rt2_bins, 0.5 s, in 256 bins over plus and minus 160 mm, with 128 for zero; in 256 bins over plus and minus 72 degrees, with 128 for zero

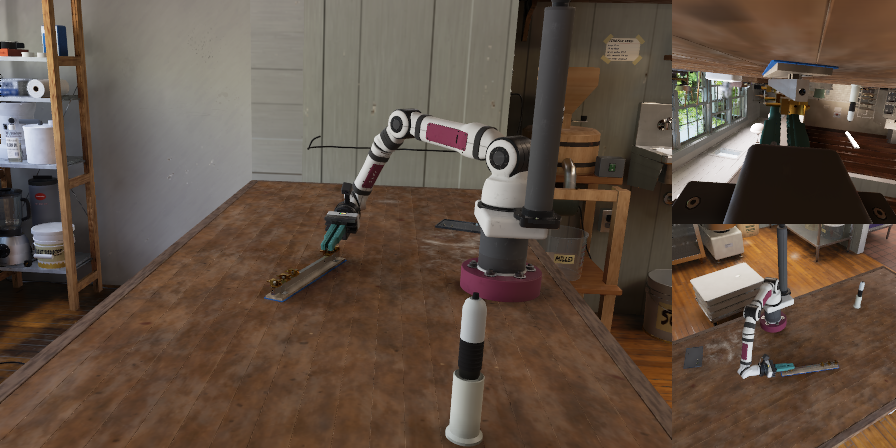R 388 -98 50, 20 95 -24, -98 21 1, 6. Camera 251 1308 470, 8 -96 -25, -100 -9 2

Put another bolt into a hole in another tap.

0 128 128 128 128 128 128 225
